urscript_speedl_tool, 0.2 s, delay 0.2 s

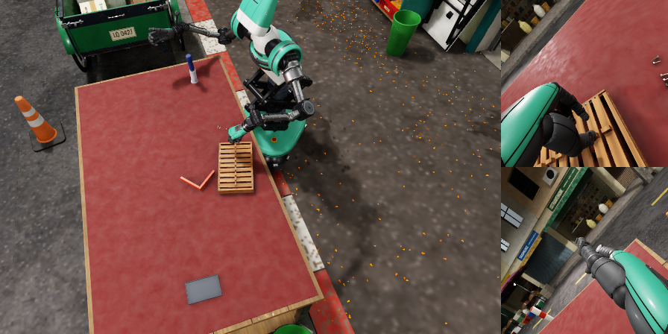R -570 1293 1788, -12 -4 -99, -99 -3 13, 0, tips 64 96 80, 23 80 105, 5 84 111, -13 78 105, -32 68 91. L -109 1486 1187, -7 100 -1, 100 7 5, 8, tips 15 -31 124, 15 -64 126, 6 -43 73, -10 -40 65, -21 -39 58. Base. Camera 1579, -1 83 56, 100 2 0

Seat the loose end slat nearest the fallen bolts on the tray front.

speedl(in_tool([0.000, 0.000, 0.000, 0.00, 0.00, 0.00]), a=5) # right
rq_move(255) # right
set_thumb([0.000, 0.000, 0.000]) # right
set_index([0.000, 0.000, 0.000]) # right
set_middle([0.000, 0.000, 0.000]) # right
set_ring([0.000, 0.000, 0.000]) # right
set_little([0.000, 0.000, 0.000]) # right
speedl(in_tool([0.001, 0.000, 0.002, 0.00, 0.00, 0.00]), a=5) # left
rq_move(226) # left
set_thumb([0.000, 0.000, 0.000]) # left
set_index([0.000, 0.000, 0.000]) # left
set_middle([0.000, 0.000, 0.005]) # left
set_ring([0.000, 0.000, 0.000]) # left
set_little([0.000, 0.000, 0.000]) # left
set_base([0.000, 0.000, 0.00])
